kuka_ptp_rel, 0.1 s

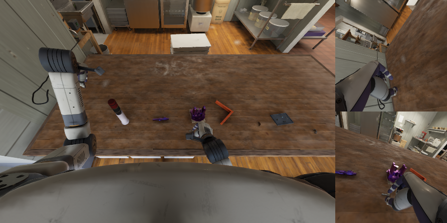R joints -29 13 -18 138 -17 -63 50, 359 -146 66, 22 26 -94, 93 -34 12, 3, tips 15 33 124, 16 58 126, 6 44 70, -10 41 62, -21 40 56. L joints 29 22 5 118 -2 -108 -9, 530 409 267, -3 39 -92, -99 -17 -4, 12, tips 15 -28 124, 15 -66 125, 7 -44 74, -10 -40 66, -21 -39 60. Torso joints 720. Base. Head 0 58. Camera 119 0 657, 53 0 -85, 0 -100 0

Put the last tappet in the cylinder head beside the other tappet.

R: PTP_REL {A1 2.58, A2 -0.11, A3 -1.18, A4 -0.10, A5 -1.71, A6 -3.18, A7 -2.72}
R: GRIP(0.0)
R: SET_little({little_x -0.5, little_y -1.0, little_z 1.2})
L: PTP_REL {A1 0.00, A2 0.00, A3 -0.01, A4 0.07, A5 -0.02, A6 -0.05, A7 0.01}
L: GRIP(11.3)
